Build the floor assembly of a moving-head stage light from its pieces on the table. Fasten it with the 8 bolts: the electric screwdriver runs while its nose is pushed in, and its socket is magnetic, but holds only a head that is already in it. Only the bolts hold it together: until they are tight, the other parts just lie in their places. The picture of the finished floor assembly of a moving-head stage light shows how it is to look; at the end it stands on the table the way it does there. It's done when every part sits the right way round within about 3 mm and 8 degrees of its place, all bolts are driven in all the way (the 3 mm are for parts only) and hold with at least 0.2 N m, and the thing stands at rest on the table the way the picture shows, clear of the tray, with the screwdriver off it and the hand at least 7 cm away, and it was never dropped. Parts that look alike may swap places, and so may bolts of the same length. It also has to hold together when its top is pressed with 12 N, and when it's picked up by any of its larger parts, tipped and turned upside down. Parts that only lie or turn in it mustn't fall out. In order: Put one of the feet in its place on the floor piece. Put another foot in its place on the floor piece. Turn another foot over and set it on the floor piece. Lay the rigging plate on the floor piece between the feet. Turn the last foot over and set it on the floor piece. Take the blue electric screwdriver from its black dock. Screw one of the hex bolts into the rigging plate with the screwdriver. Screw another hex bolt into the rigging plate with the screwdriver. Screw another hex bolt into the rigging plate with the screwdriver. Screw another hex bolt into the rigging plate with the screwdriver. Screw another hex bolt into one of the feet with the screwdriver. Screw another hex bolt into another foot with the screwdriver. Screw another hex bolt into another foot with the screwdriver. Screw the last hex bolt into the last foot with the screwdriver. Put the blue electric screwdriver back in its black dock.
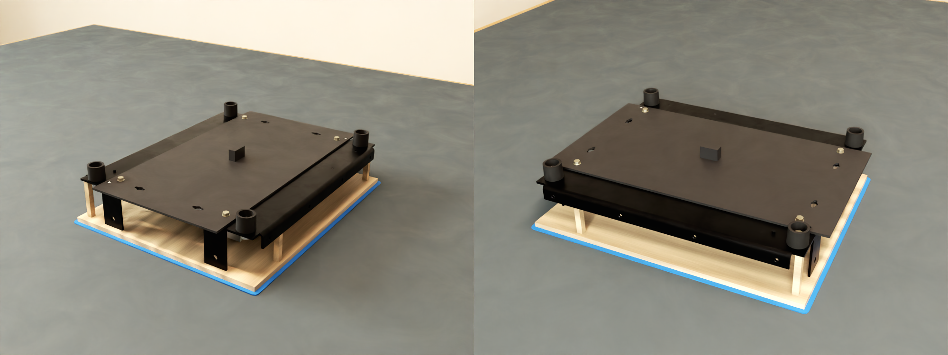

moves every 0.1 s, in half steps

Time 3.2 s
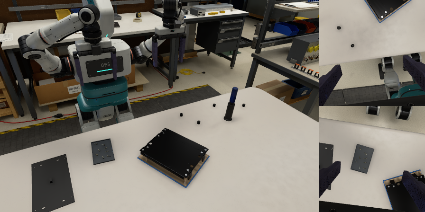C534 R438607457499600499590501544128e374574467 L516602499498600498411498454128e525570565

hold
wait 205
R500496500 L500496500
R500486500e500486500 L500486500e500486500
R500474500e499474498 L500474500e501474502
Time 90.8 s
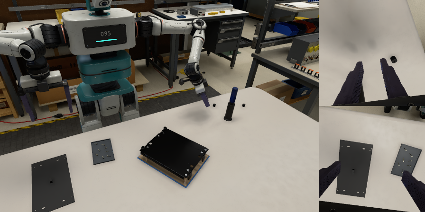C534 R397629425499600499590501544128e326561446 L576674520546587519493483598036e557581577

L529506528504478469500e507506466
L527504528504476471500
L527502526504476471500
L525506529504476471500
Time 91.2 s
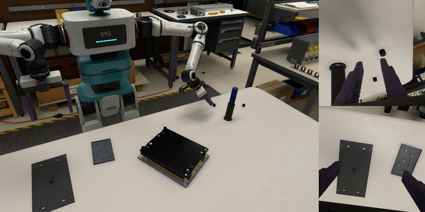C534 R397629425499600499590501544128e326561446 L582675526560574530472484595036e559583569

L525506529504478471500
L523506528504478471500
L523504528504476471500
L522504526504476471500
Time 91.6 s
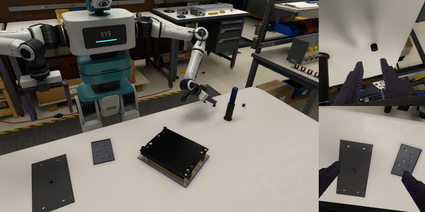C534 R397629425499600499590501544128e326561446 L588676533569558544452490587036e558588560

L522504526502478471500e495524457
L518508521502482476500
L512512517502486482500
L506518511503492490500
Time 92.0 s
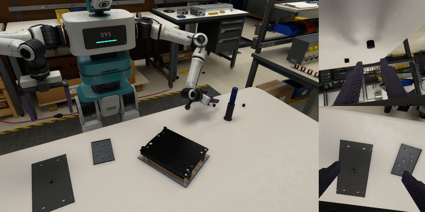C534 R397629425499600499590501544128e326561446 L592678537571544555439499579036e557593552

L504520505
L501516502
L500510500
L500506500
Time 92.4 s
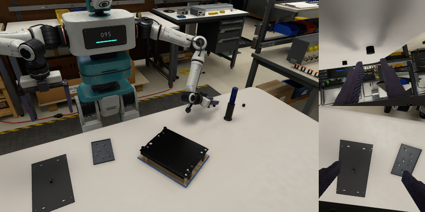C534 R397629425499600499590501544128e326561446 L593682538571542556438499579036e556596550

hold
hold
hold
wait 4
L500504500
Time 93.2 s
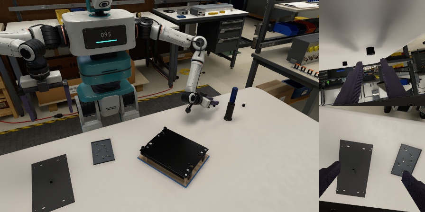C534 R397629425499600499590501544128e326561446 L593682538571543556438499579036e556596550

L501512502
L501516504
L501518502
L500518500
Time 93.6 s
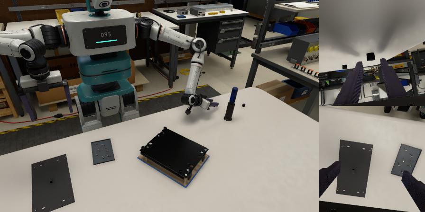C534 R397629425499600499590501544128e326561446 L593686539571543556438499579036e556598549

L500516500
L499514498497500499500
L499510498
L500508500500500500500
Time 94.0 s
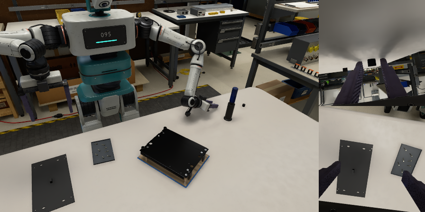C534 R397629425499600499590501544128e326561446 L593688538571543556438500579036e555600548

L500506500
L500506500
hold
hold
L500506500499500503464
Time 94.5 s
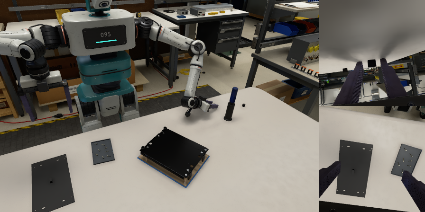C534 R397629425499600499590501544128e326561446 L593689538571542556438499579036e554601548

hold
hold
hold
hold
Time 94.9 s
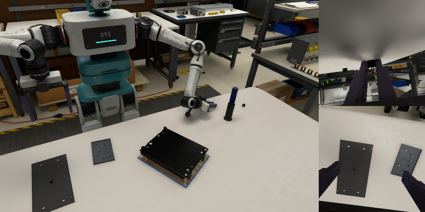C534 R396629425499600499590501544128e326561446 L593689538571542557438499578016e554601547

hold
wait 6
L501506502498500501515
L501506502498500501510
hold
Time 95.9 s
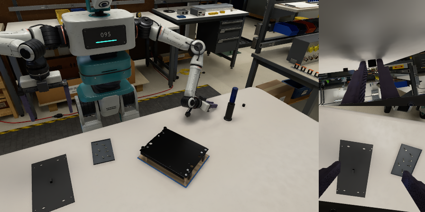C534 R397629425499600499590501544128e326561446 L593689538572542556438501579030e555600548

hold
L498506507501500502500
hold
hold
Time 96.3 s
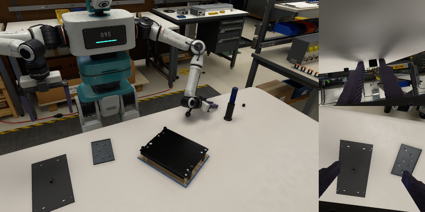C534 R397629425499600499590501544128e326561446 L593689538571542556438500579026e554600547

L498506507501500502506
hold
L502502506
L502500506
hold
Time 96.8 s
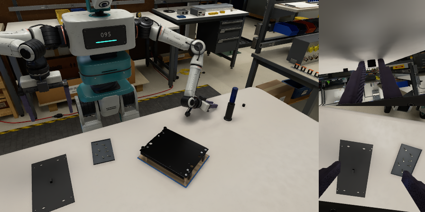C534 R397629425499600499590501544128e326561446 L593689539571542556439499579026e555600548

hold
L503502501
hold
hold
L500504500498500501474
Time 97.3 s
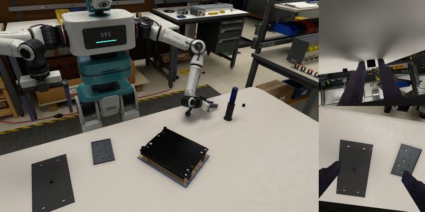C534 R397629425499600499590501544128e326561446 L593689539571542556438499579026e555600548

hold
hold
hold
hold
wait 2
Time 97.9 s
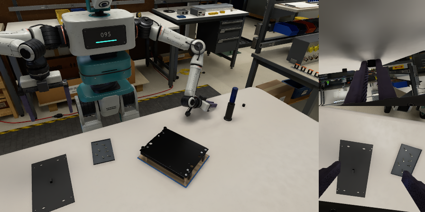C534 R397629425499600499590501544128e326561446 L593689539571543556438499579016e555600548

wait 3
L502502499
L502500499
L500498500499500503500
L501496502495500508500
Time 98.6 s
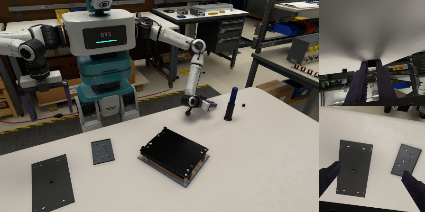C534 R397629425499600499590501544128e326561446 L593688539570545555438499579016e555600549

L501494502490500514500
L501492502485500518500
L500494500481500524500
L500496500480500527500
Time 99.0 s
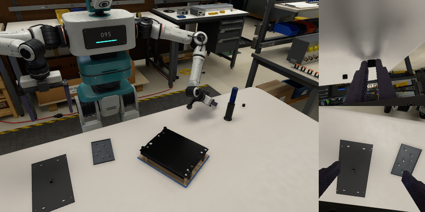C534 R397629425499600499590501544128e326561446 L593687539562561549439499579016e558592559

L500498500479500529500
L500498500479500529500
L500498500477500530500
L500500500477500530500
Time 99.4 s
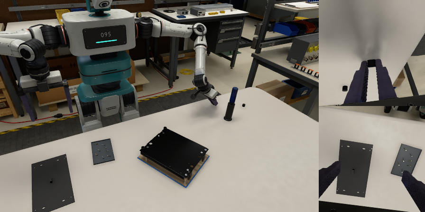C534 R397629425499600499590501544128e326561446 L593686539546581537439499579016e558585574

L500502500479500529500
L500502500479500529500
L498500501479500531500
L500500500477500530500
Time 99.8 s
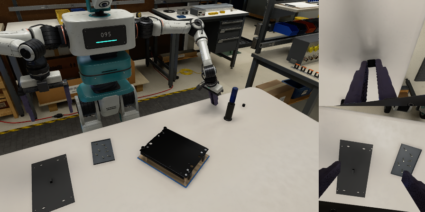C534 R397629425499600499590501544128e326561446 L593686539526594523439497579016e555581585

L501502502477500530500
L501502502479500529500
L500502500479500529500
L500504500479500529500
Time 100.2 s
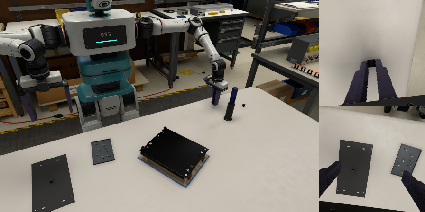C534 R397629425499600499590501544128e326561446 L593686539504600506440497580016e553579591

L500504500479500529500
L500504500477500530500
L497506499477500530500
L497506499479500529500
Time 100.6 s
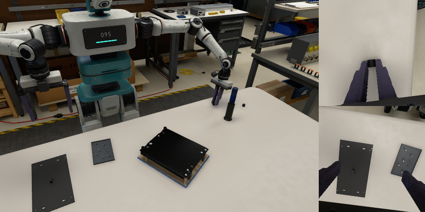C534 R397629425499600499590501544128e326561446 L593688540481598489440497580016e554580589

L499504498480500527500
L499504498483500523500
L499504496487500517500
L499504496491500512500
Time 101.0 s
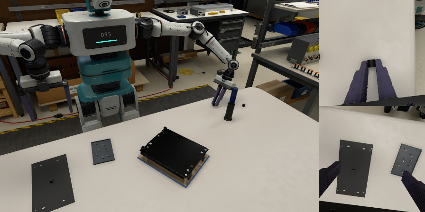C534 R397629425499600499590501544128e326561447 L593688539466592478440497580016e556585581

L498504501494500507500
L500504500
L500504500
hold
L500502500500500500515
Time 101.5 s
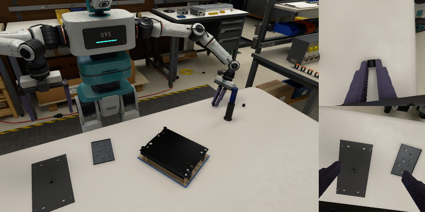C534 R397629425499600499590501544128e326561446 L593689539464590476440498580016e556587579

L500502500500500500510
hold
hold
hold
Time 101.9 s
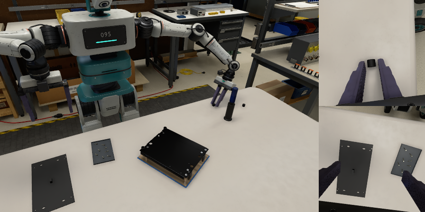C534 R397629425499600499590501544128e326561446 L593689540464590476440498580026e556587579

hold
L500500500502500499500
L498498501506500493500
L496496501510500486500
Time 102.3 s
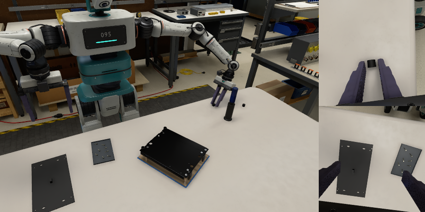C534 R397629425499600499590501544128e326561446 L593689539468592479441497580026e556585581

L498496501514500480500
L500500500519500476500
L501502497522500473500
L502504499521500471500
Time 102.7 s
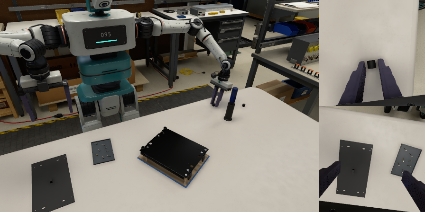C534 R397629425499600499590501544128e326561446 L593689539486599493440497580026e554581588

L502502499521500471500
L500500500521500471500
L500498500521500471500
L501498502523500470500
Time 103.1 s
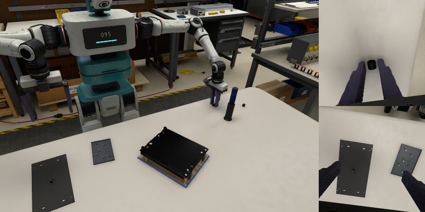C534 R397629425499600499590501544128e326561446 L593689539508599509440498580026e554580590

L503498501523500470500
L501496502523500470500
L501496502523500470500e512504464
L502496499521500471500
